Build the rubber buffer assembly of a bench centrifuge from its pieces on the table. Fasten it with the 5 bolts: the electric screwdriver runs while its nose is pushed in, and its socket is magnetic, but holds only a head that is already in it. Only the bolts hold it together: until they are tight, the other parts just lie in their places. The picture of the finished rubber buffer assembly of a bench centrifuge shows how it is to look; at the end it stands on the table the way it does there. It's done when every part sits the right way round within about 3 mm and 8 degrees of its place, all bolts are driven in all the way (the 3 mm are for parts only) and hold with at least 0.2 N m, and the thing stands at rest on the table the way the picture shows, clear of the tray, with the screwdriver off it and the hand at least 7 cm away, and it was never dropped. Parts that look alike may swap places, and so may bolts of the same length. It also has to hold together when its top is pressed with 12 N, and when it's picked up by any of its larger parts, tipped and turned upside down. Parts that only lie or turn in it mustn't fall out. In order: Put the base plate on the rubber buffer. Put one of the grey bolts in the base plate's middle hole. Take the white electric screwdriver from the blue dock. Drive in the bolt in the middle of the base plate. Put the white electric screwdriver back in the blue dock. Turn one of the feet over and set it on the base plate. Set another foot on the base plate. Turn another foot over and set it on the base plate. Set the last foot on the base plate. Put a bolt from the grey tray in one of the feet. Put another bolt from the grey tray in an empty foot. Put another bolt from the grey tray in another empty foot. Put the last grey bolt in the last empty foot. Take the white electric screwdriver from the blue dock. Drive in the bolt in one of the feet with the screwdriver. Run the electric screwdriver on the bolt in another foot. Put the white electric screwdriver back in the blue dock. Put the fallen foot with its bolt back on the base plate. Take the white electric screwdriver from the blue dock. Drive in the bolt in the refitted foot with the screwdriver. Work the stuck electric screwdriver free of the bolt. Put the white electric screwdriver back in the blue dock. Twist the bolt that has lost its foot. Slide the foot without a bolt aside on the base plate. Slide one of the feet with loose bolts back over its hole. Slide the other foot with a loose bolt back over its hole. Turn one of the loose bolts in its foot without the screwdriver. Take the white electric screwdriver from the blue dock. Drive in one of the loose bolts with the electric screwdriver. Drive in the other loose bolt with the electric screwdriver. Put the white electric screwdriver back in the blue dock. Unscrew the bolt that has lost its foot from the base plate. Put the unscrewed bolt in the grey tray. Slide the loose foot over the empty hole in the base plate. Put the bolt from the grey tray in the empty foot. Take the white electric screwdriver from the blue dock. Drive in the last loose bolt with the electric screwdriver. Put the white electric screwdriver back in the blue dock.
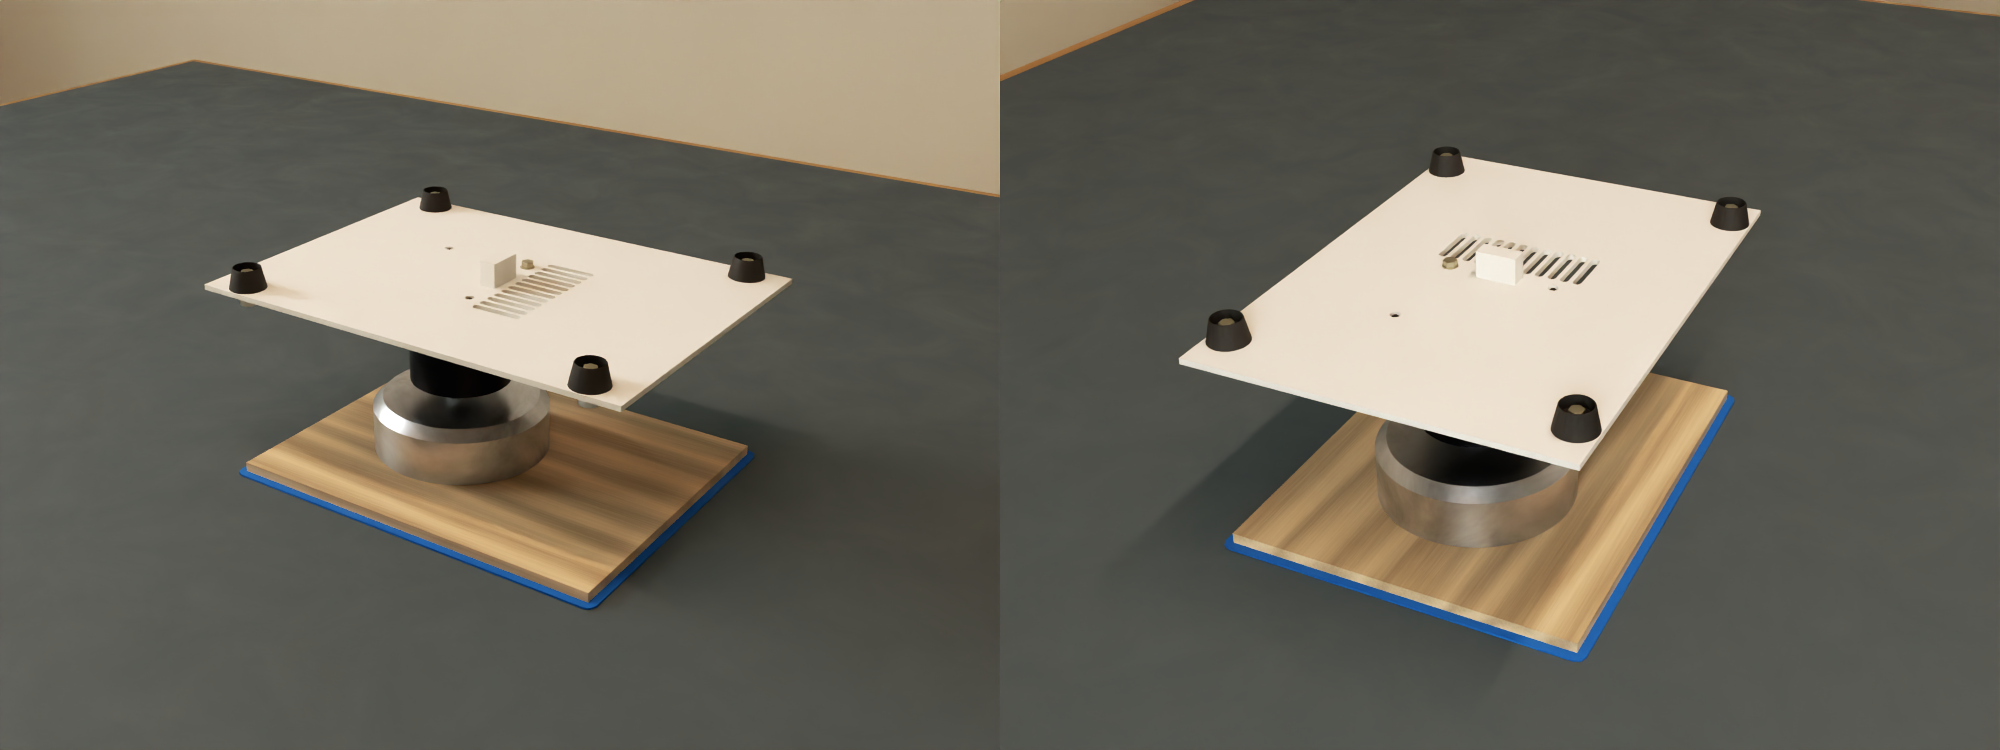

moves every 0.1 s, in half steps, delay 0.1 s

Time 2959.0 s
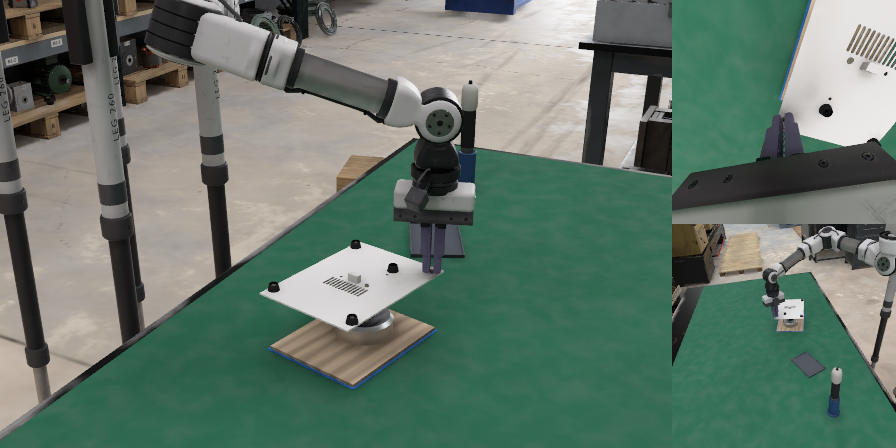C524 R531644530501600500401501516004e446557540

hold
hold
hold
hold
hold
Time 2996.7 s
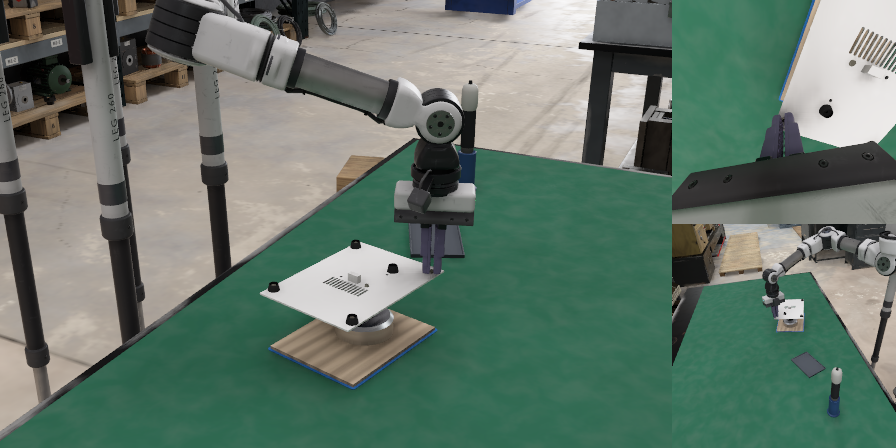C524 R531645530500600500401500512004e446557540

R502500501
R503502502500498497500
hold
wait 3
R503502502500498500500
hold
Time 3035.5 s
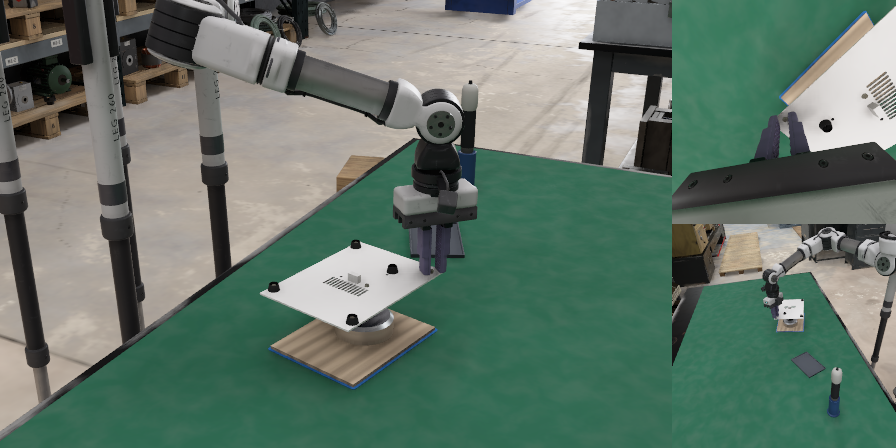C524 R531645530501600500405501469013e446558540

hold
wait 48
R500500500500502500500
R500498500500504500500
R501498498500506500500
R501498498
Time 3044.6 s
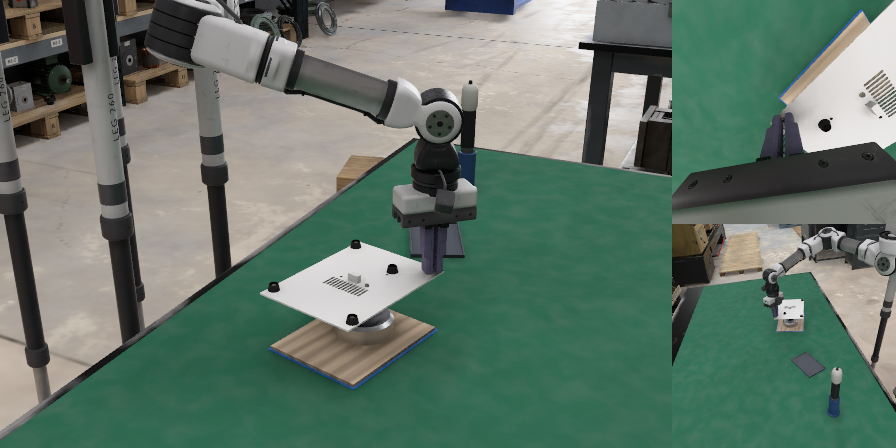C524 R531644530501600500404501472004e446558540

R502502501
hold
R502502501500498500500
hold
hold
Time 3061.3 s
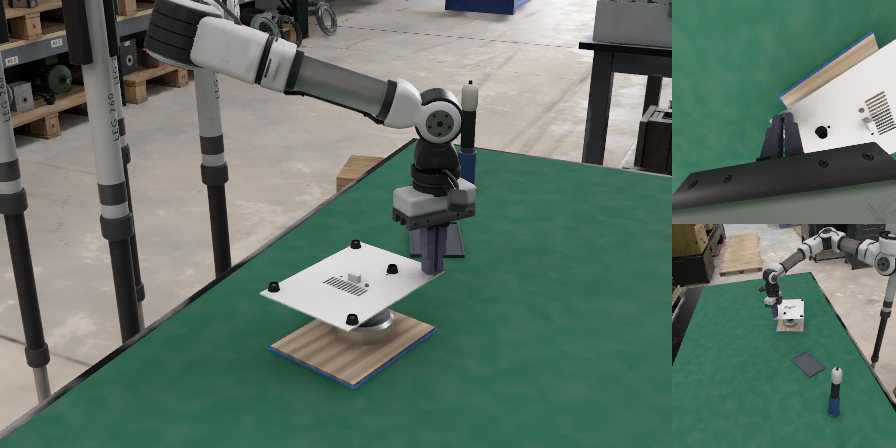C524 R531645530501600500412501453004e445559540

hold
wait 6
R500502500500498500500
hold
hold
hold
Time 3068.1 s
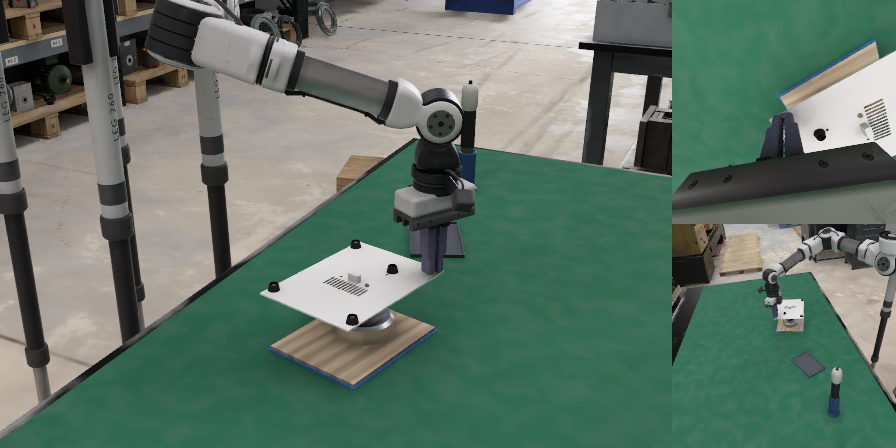C524 R531645530501600500416501446004e446559539

hold
hold
R502500501
R500500500
R500500500500498500500
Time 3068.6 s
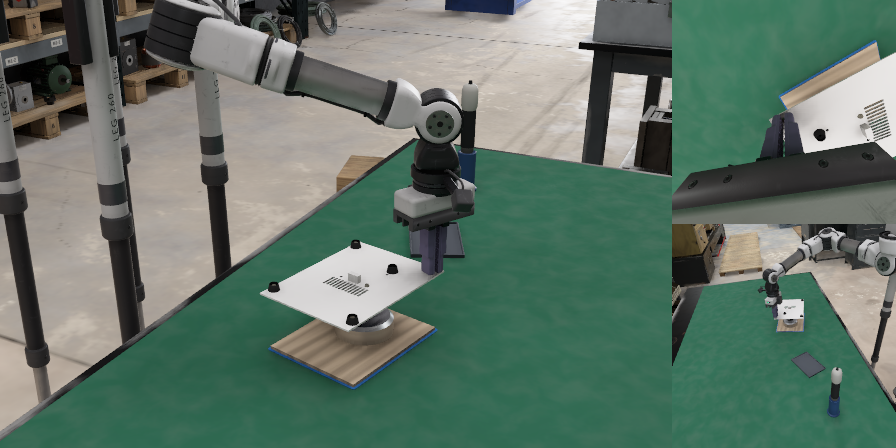C524 R531645530501600500416501445004e445559539

hold
hold
R502500501
hold
hold
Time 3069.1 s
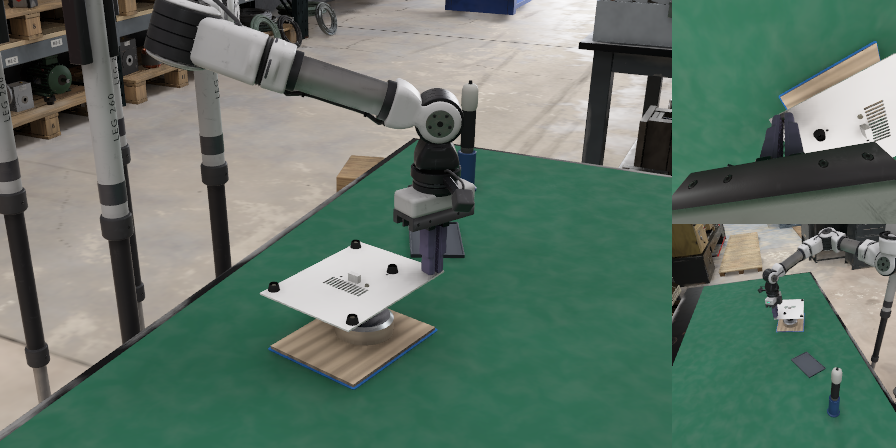C524 R531645530501600500417501445004e445559539

R502500501500498500500
hold
hold
hold
R502502501
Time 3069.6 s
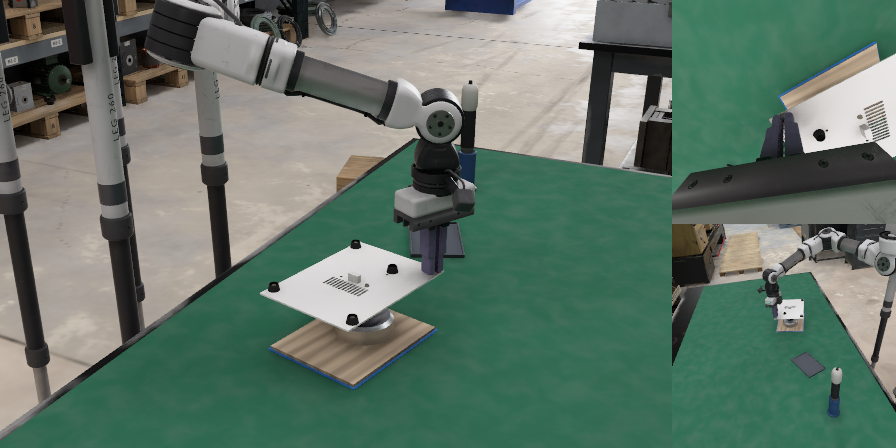C524 R531645530500600500417500444004e446559539

hold
hold
hold
hold
hold
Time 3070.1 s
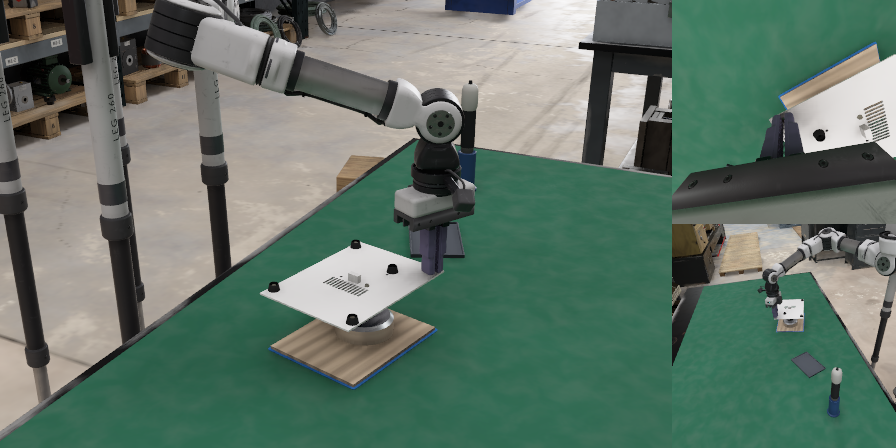C524 R531645530500600500417500444004e446559540

hold
R500502500
hold
R500502500500498500500
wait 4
R499502502500498500500
hold
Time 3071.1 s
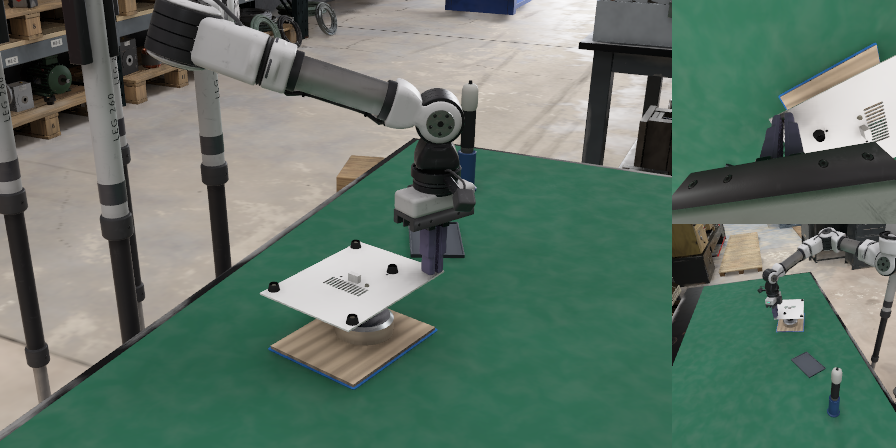C524 R531645530500600500418500443004e446559539

R500502500
hold
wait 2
R500502500500498500500
R502502501
hold
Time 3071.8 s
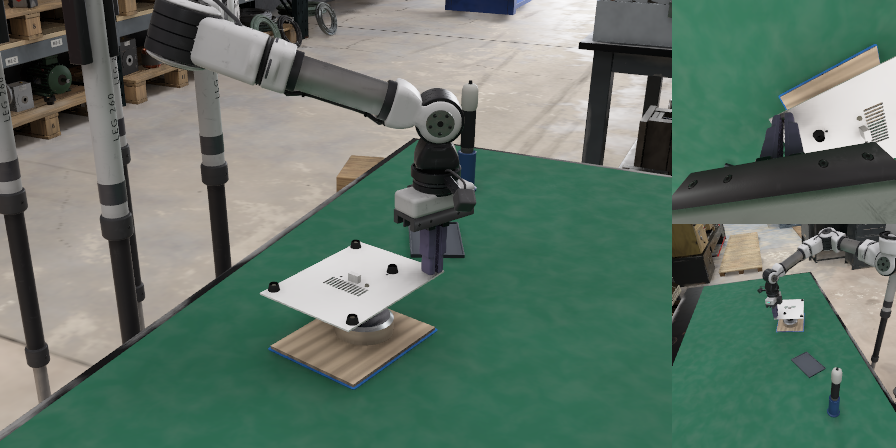C524 R531645530500600500418500442004e446559539

hold
R500502500
hold
hold
R500502500500498500500
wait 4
R502502501500498500500
hold
R502504501
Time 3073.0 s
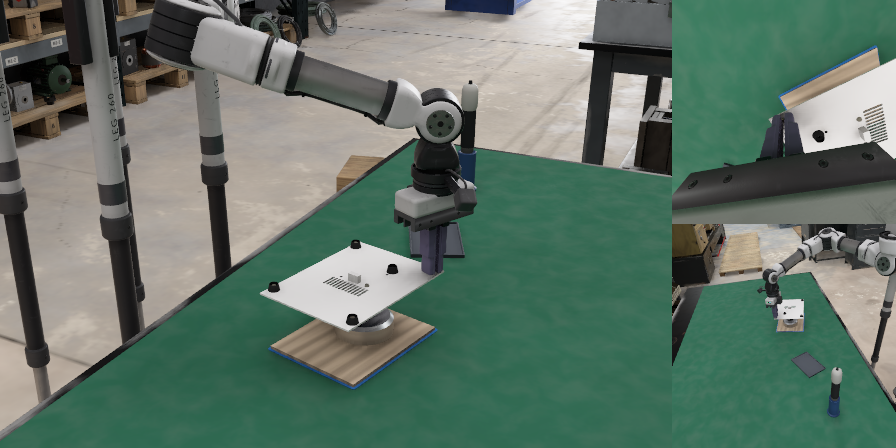C524 R531645530500600500419500441004e446559539

hold
hold
R500504500501498498500
hold
R500502500
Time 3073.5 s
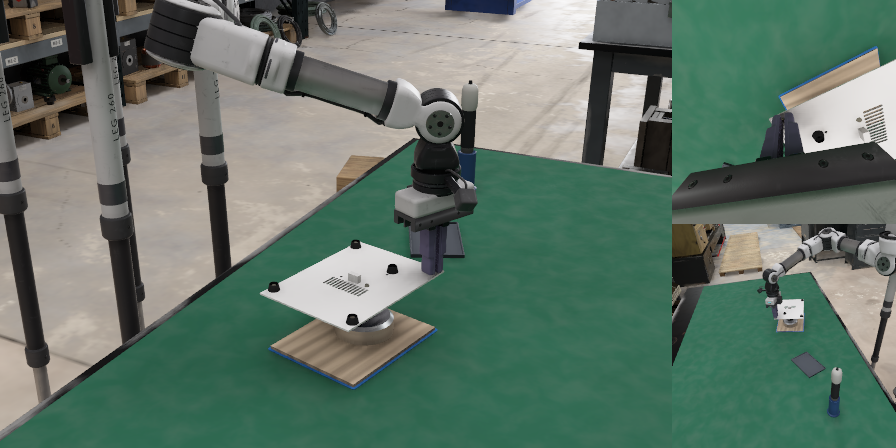C524 R531645530501600500420501440004e445559539

hold
hold
R500502500500498500500
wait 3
R503502500
hold
R500502500500498500500
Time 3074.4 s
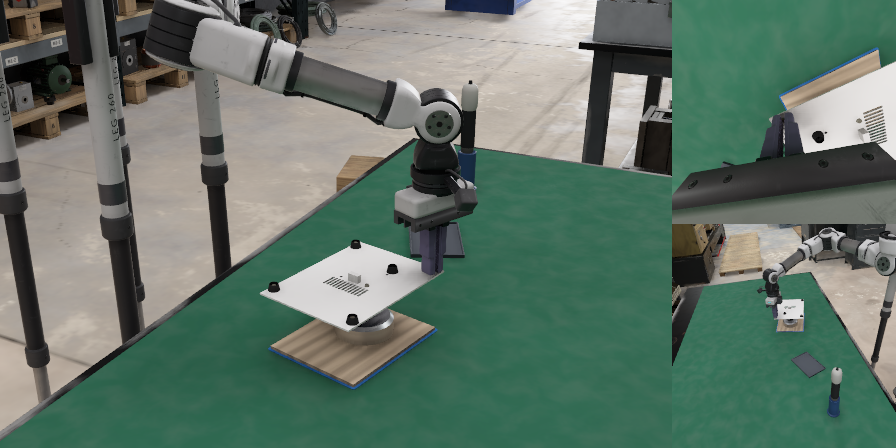C524 R531645530501600500420501440004e445559539

hold
hold
hold
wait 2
R502502501500498500500
hold
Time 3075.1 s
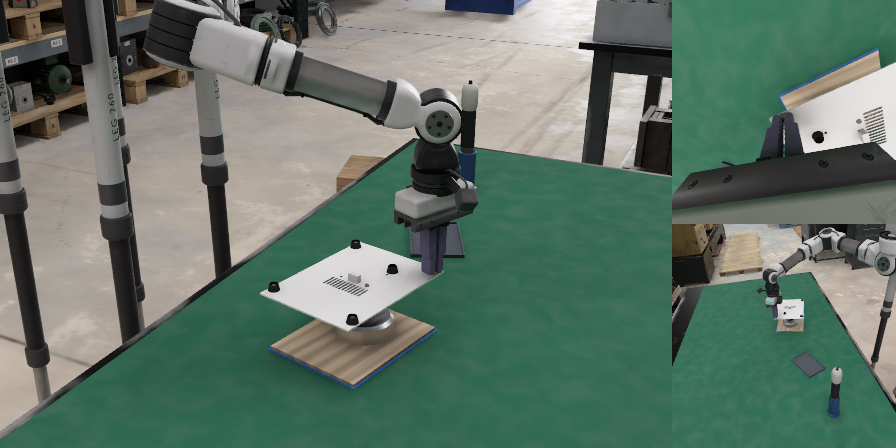C524 R531645530501600500421501439004e445559539

hold
hold
hold
R502502501500498500500
hold
hold
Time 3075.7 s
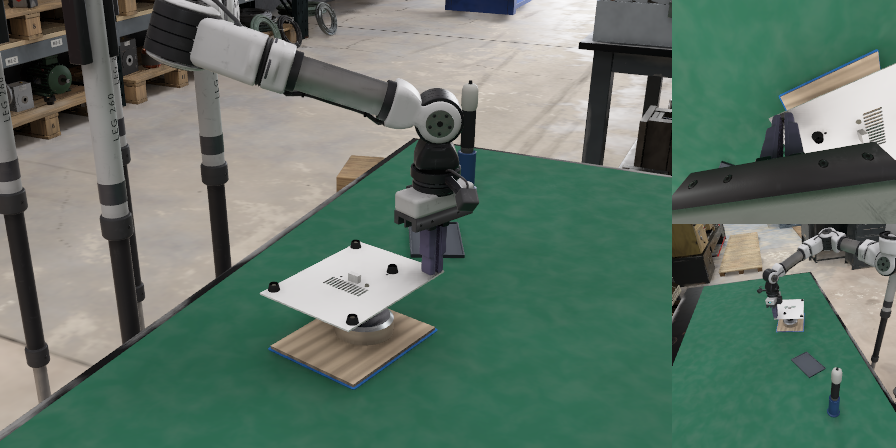C524 R531645530501600500421501438004e445559539

hold
hold
R500502503
hold
R499502502500498500500
hold
R500502500
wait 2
R500502500500498500500
hold
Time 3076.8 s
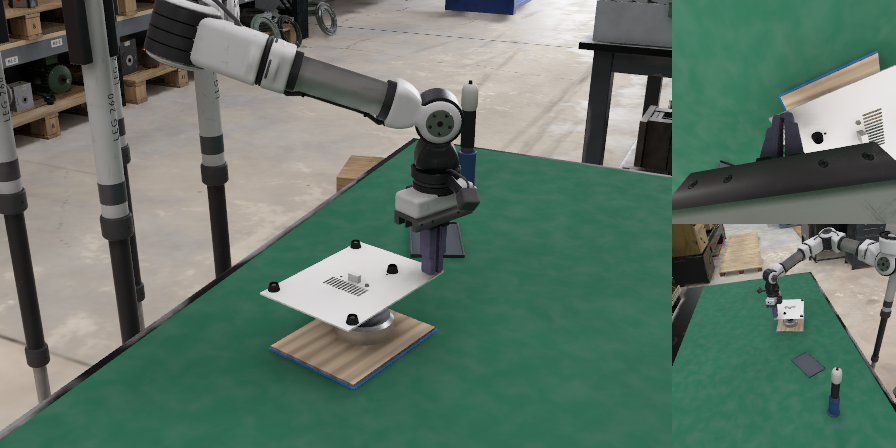C524 R531645530501600500422501437004e445559539

hold
hold
hold
R500502500500498500500
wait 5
R500502500500498500500
hold
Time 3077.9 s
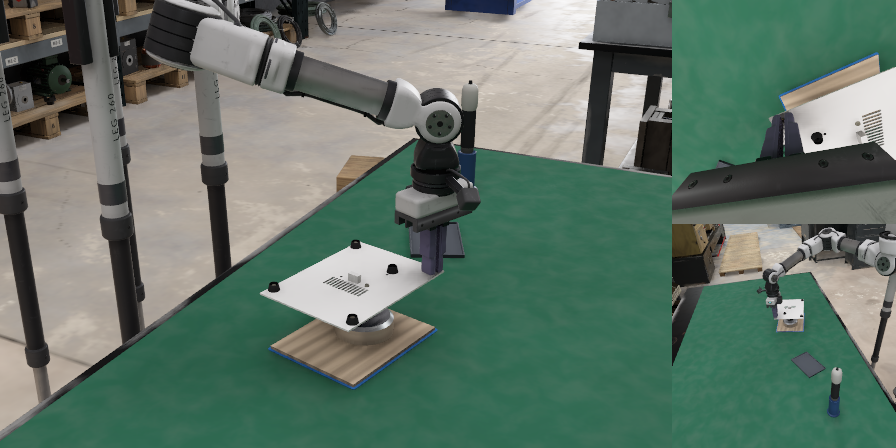C524 R531645530501600500423501436004e445559539

hold
hold
hold
hold
hold
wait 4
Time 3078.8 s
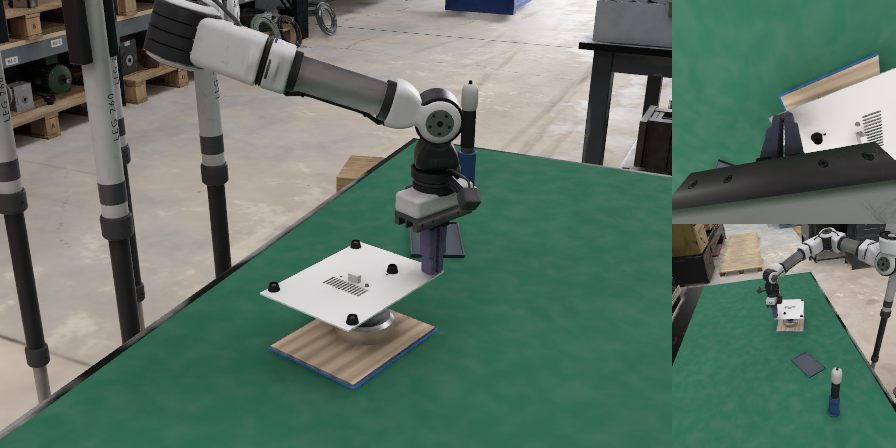C524 R531645530501600500423501436004e445559539

hold
R500502503
R500502503500498500500
hold
R500500500
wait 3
R502500501500498500500
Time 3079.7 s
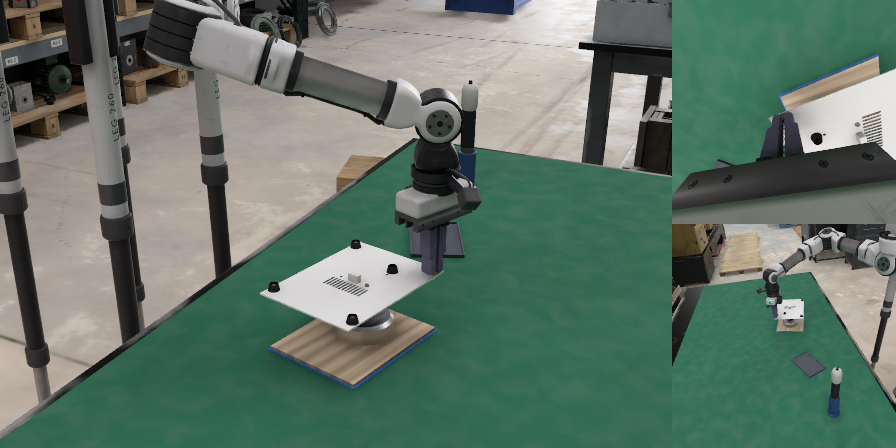C524 R531645530501600500424501435004e445559539

hold
hold
hold
hold
R503502502
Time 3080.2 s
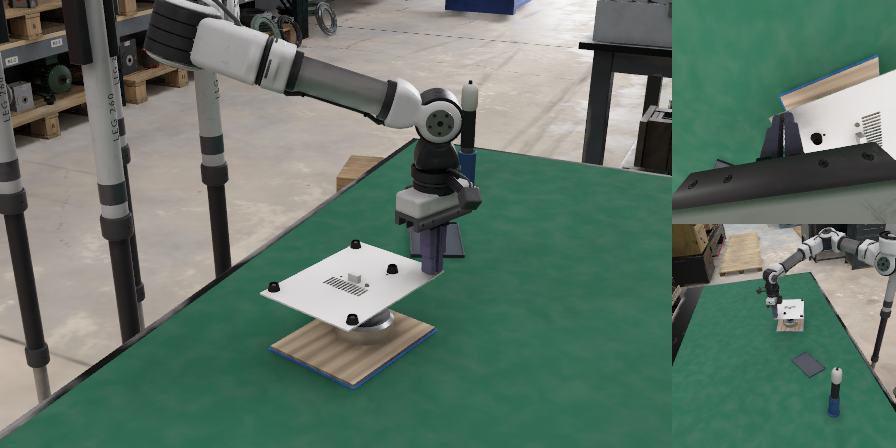C524 R531645530501600500424500435004e445559539

R502502501501498498500
hold
R503502500
R504502501
R504502501500498500500
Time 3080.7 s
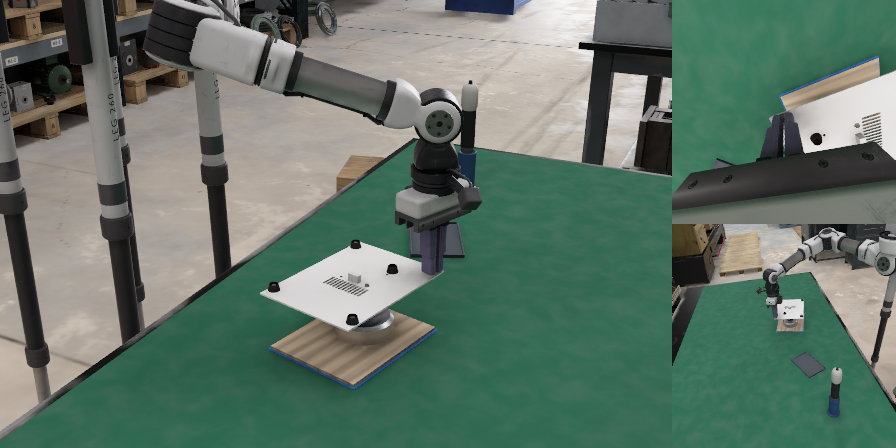C524 R531645530501600500425501434004e445559539

hold
hold
R503502502
hold
R502500501
hold
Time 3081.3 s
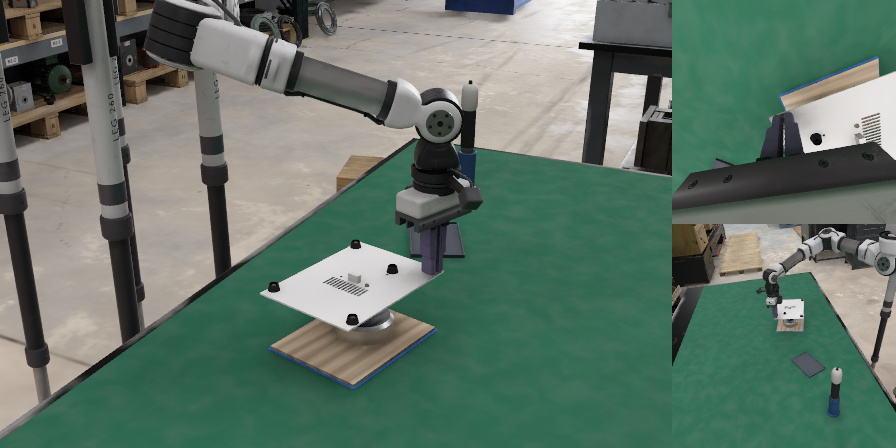C524 R531645530501600500425500433004e445559539

R502502501500498500500
hold
hold
hold
hold
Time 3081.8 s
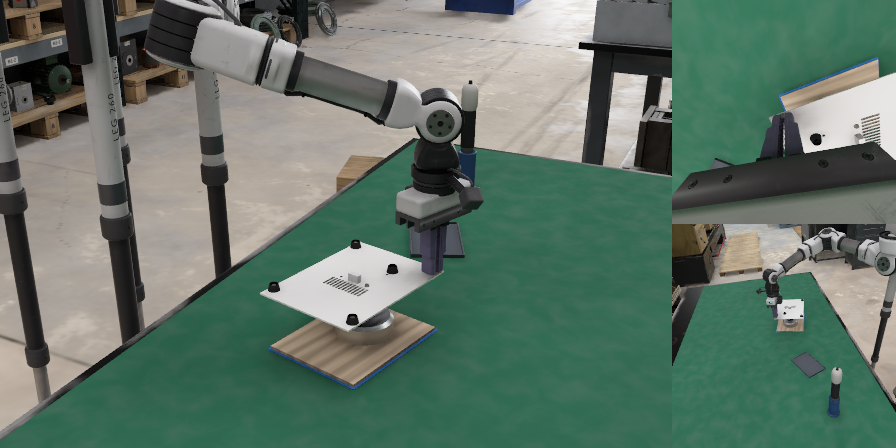C524 R531645530500600500426500433004e446559539

hold
R502502501501498498500
hold
hold
hold
hold
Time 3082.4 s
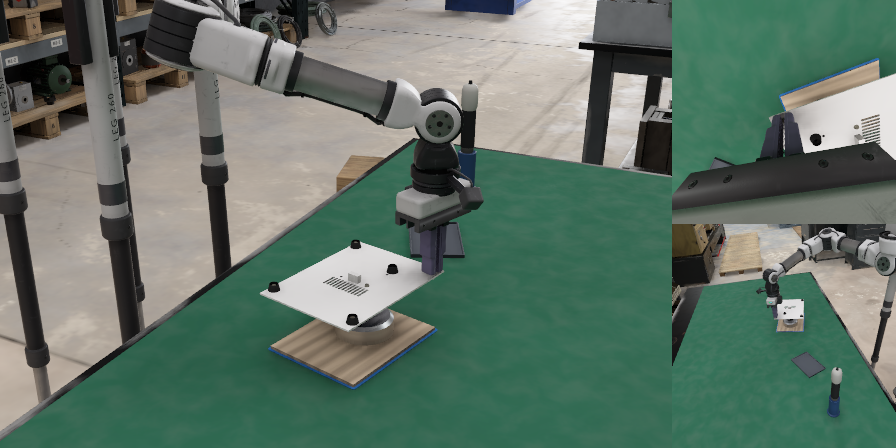C524 R531645530501600500426501432004e445559539

R502500501500498500500
hold
hold
hold
hold
hold
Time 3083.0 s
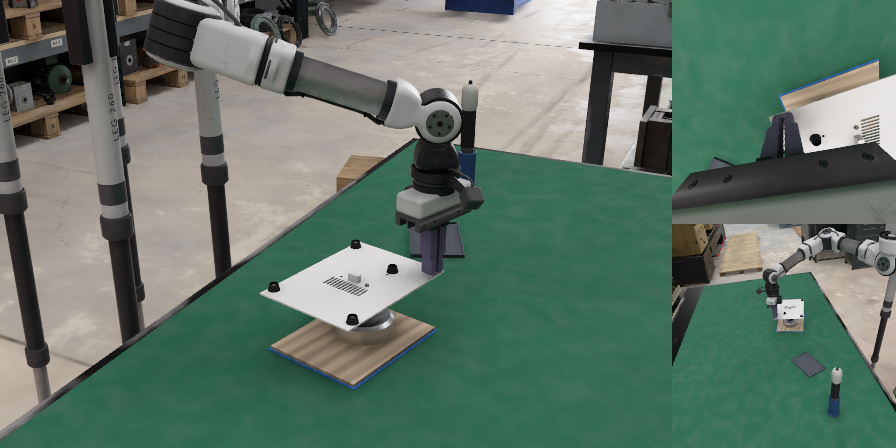C524 R531645530501600500427500432004e445559539

hold
R502500501500498500500
hold
hold
hold
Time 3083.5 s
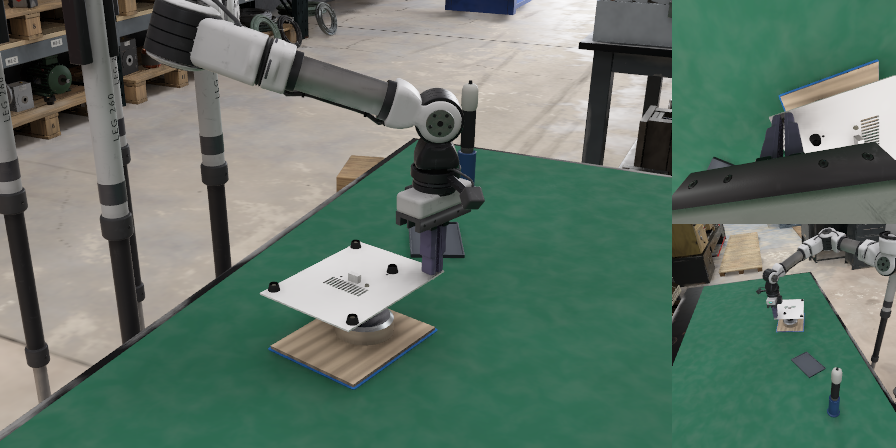C524 R531645530501600500427500431004e445559539

hold
R500502500
R500502500501498498500
hold
hold
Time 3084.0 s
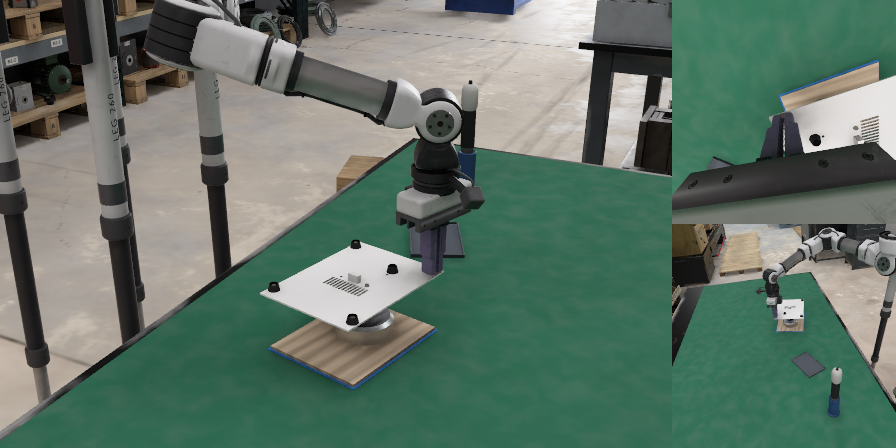C524 R531645530501600500428501431004e445559539

hold
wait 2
R500502500500498500500
hold
R502502501
hold
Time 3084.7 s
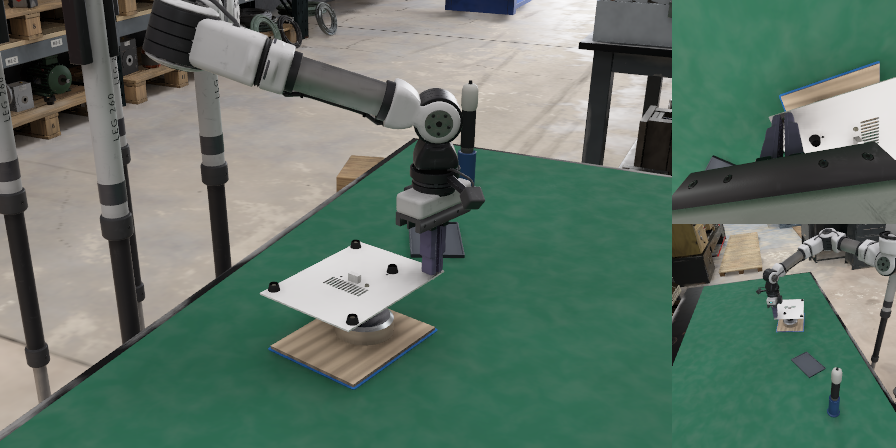C524 R531645530501600500429501430004e445559539

hold
hold
R500502500500498500500
hold
hold
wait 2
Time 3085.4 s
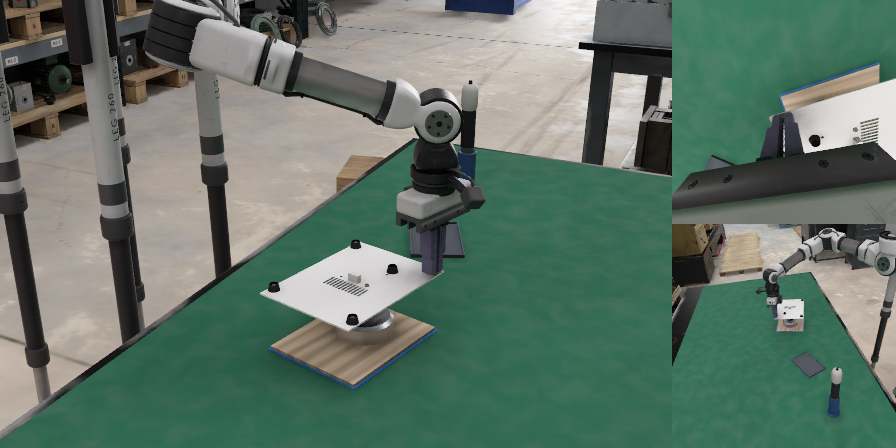C524 R531645530501600500429501429004e445559539

hold
R502500501500498500500
hold
hold
R502502501
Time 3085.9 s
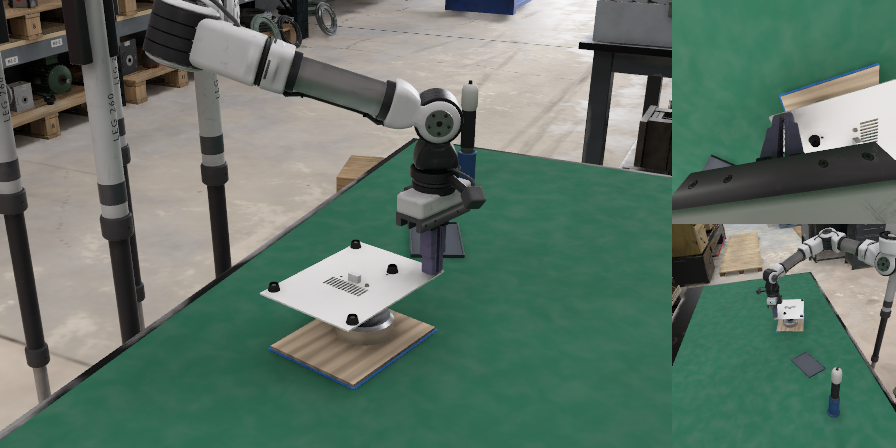C524 R531645530501600500430501429004e445559539

hold
hold
hold
R502502501500498500500
hold
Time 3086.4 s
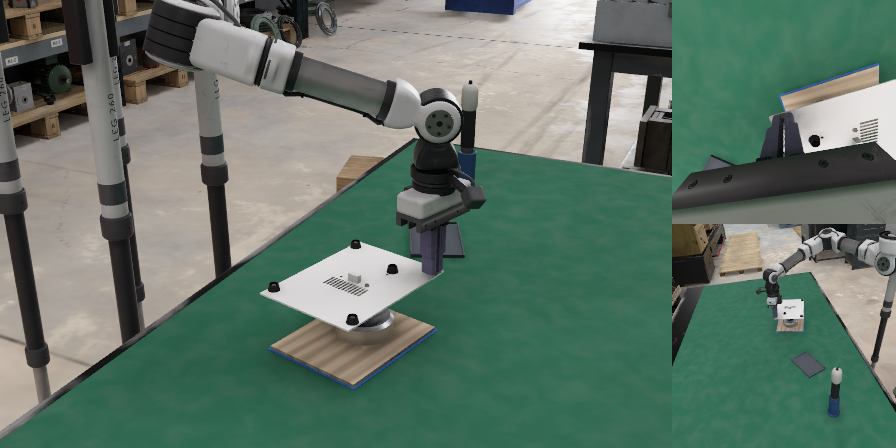C524 R531645530501600500430501429004e445559539

hold
hold
hold
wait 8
R502502501500498500500
hold
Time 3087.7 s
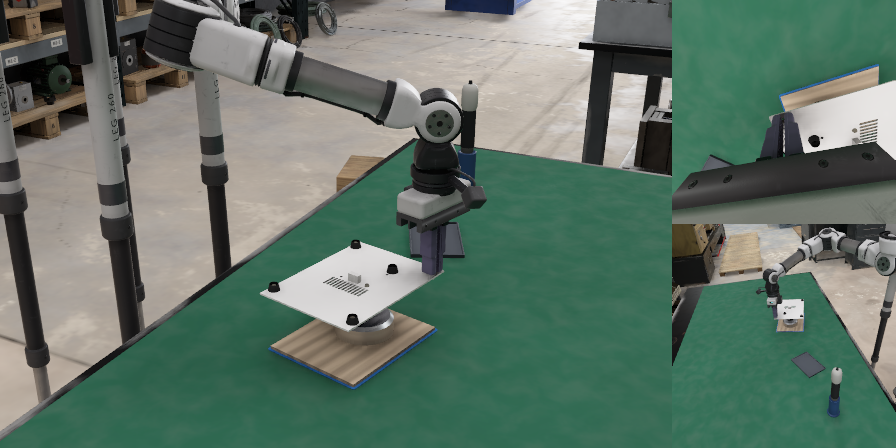C524 R531645530501600500430500428004e445559539

hold
hold
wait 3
R502500501501498498500
hold
hold
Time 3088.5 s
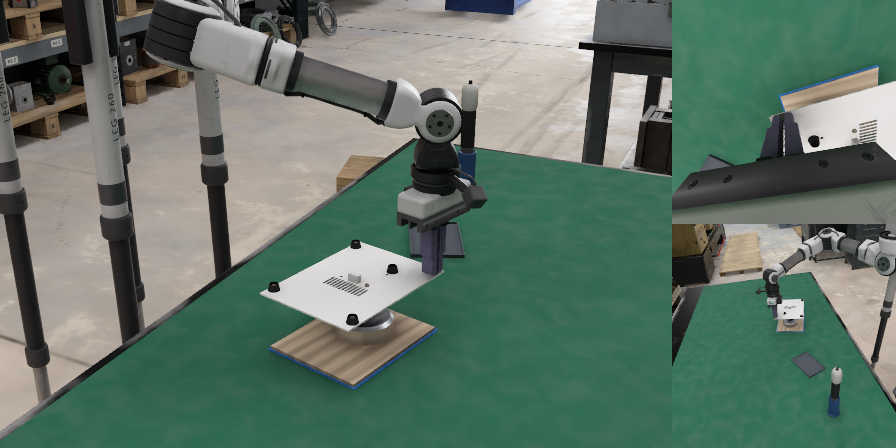C524 R531645530501600500431501427004e445559539

hold
R502502501500498500500
hold
hold
hold
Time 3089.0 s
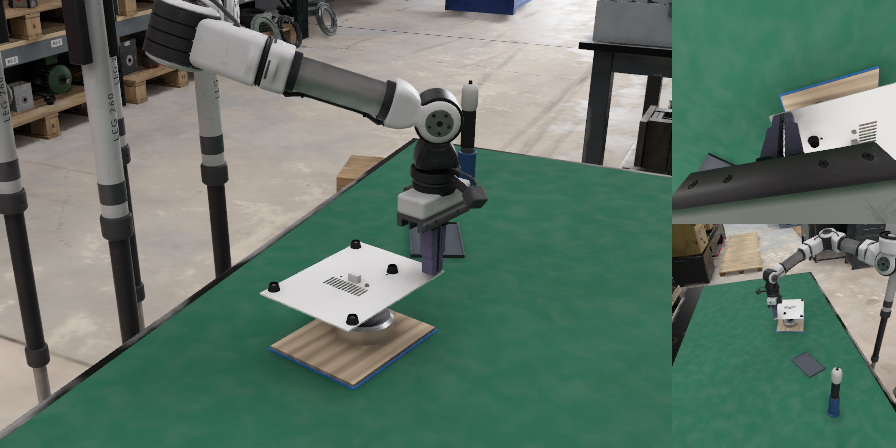C524 R531645530501600500432501427004e445559539

hold
R500500500
hold
R502500501500498500500
hold
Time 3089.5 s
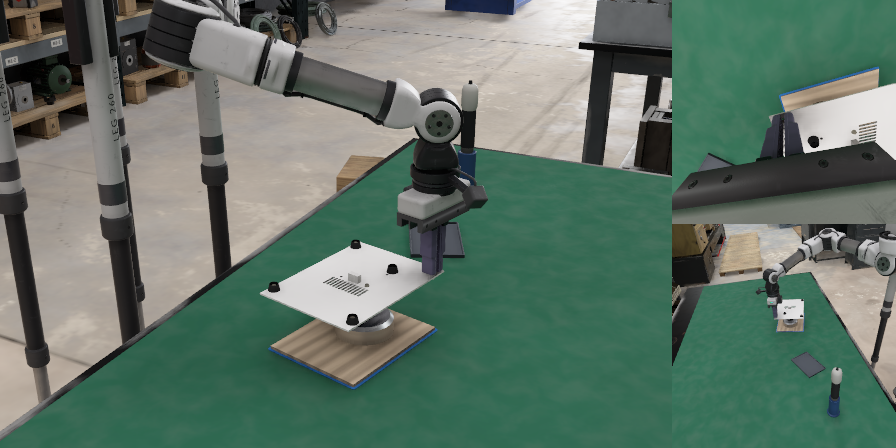C524 R531645530501600500432501426004e445559539

hold
hold
R502502501
hold
hold
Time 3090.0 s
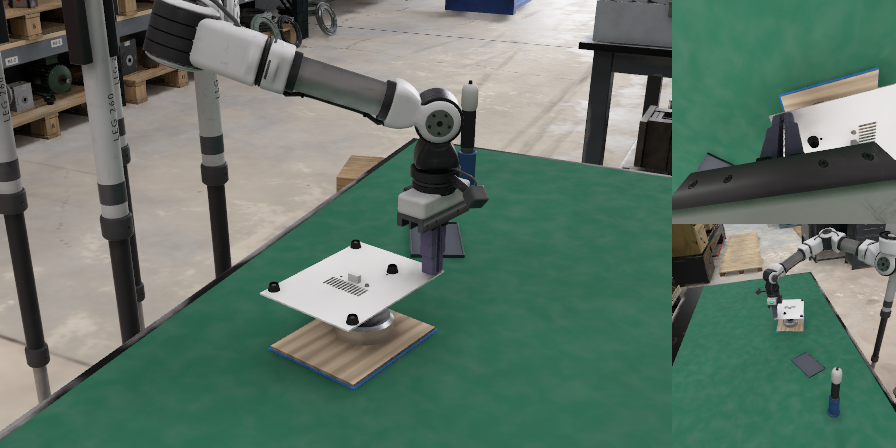C524 R531645530501600500433500426004e445559539

R502502501502498501500
hold
hold
R501502498
hold
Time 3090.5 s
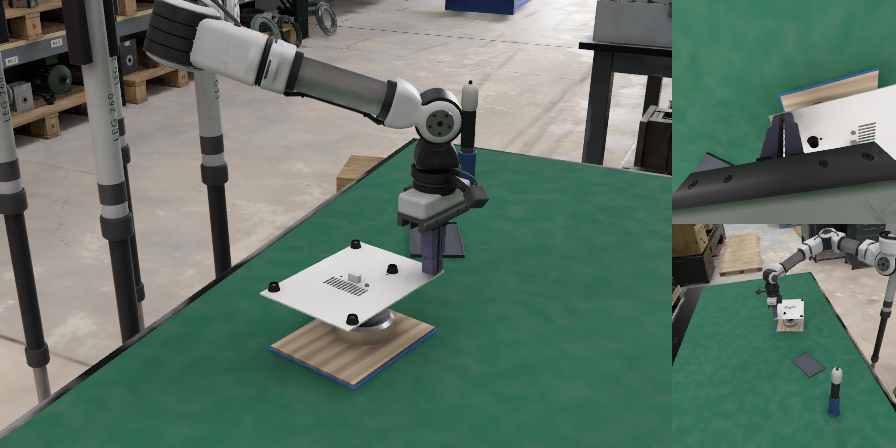C524 R531645530501600500433500425004e445559539

hold
R503502500500498500500
hold
hold
R502500501
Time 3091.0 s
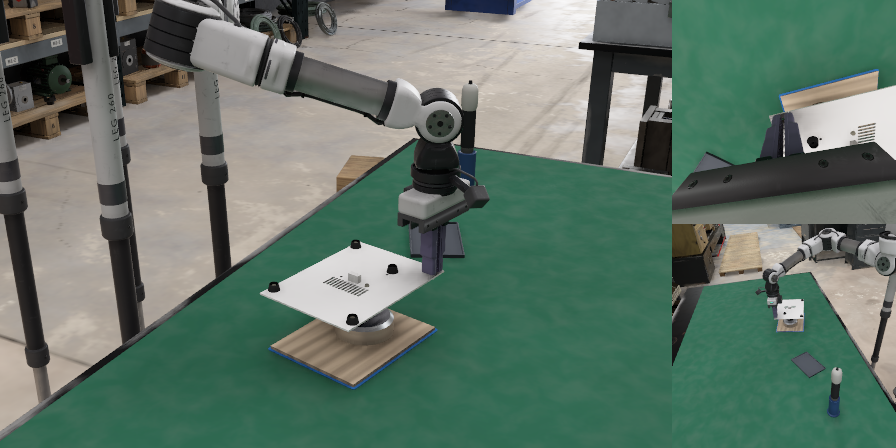C524 R531645530501600500434500425004e445559539

hold
hold
hold
R502500501500498500500
R500502500
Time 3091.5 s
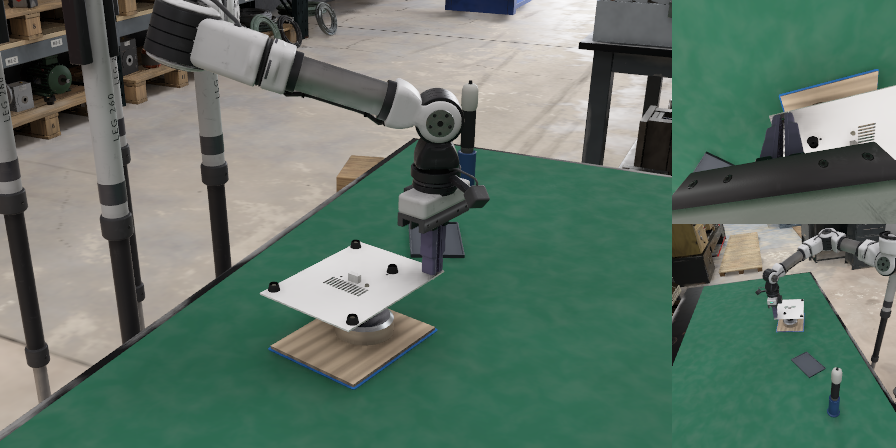C524 R531645530501600500434500425004e445559539

hold
hold
hold
hold
R500502500500498500500
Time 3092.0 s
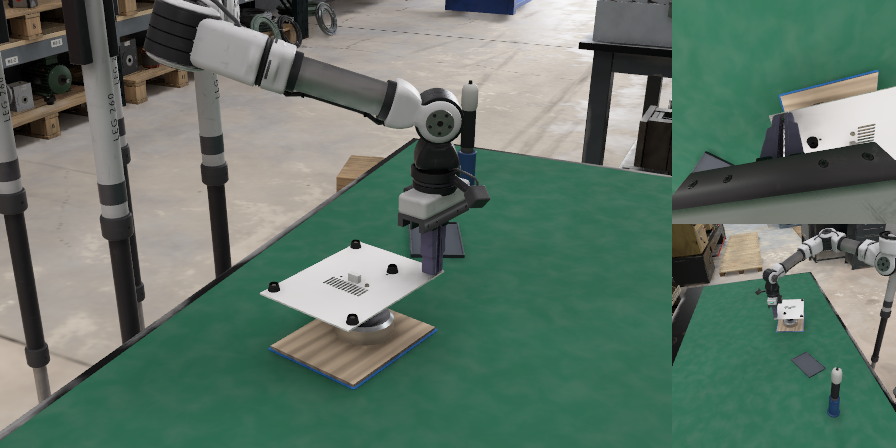C524 R531645530501600500435500424004e445559539

hold
hold
hold
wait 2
R499502502500498500500
hold
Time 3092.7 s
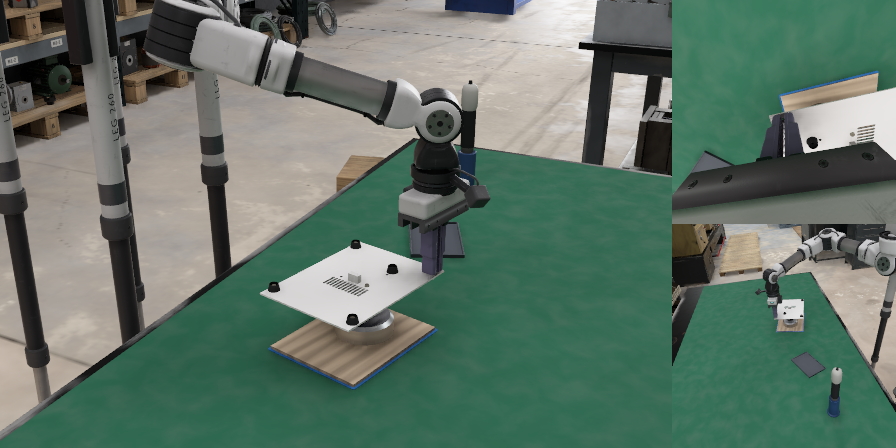C524 R531645530501600500435500424004e445559539

hold
hold
hold
hold
hold
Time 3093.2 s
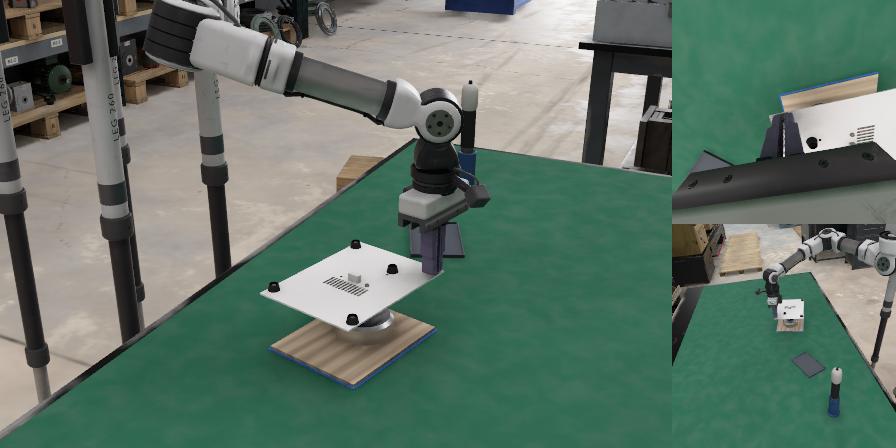C524 R531645530501600500436500423004e445559539

R499502502502498501500
hold
hold
R499500502
hold
